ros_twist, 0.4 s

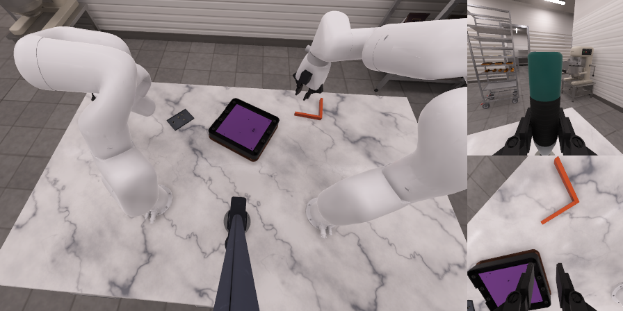R 500 -230 200, 0 1 -100, -65 -76 0, 32. L 469 632 188, 34 94 -1, 94 -34 0, 34. Camera -98 5 787, 44 4 -90, 8 -100 0

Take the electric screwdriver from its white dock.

right_twist: {linear: {x: 0.000, y: 0.000, z: 0.000}, angular: {x: 0.00, y: 0.00, z: 0.00}}
right_gripper: {position: 0.032}
left_twist: {linear: {x: 0.001, y: 0.001, z: 0.149}, angular: {x: 0.00, y: 0.00, z: 0.00}}
left_gripper: {position: 0.000}
